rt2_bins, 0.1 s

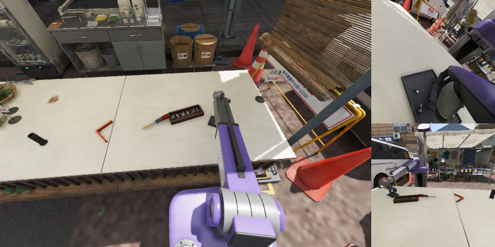R 640 -152 757, -1 1 -100, -100 -9 0, 0, tips 18 43 102, 20 54 102, 7 32 73, -8 29 66, -17 31 58. Base. Head -5 54. Camera 29 164 1653, 58 -5 -81, -9 -100 0

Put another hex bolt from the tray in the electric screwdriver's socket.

0 128 128 128 128 128 128 255 128 128 128 128 128 128 128 129 127 128 128 127 128 128 128 128 128 128 128 128
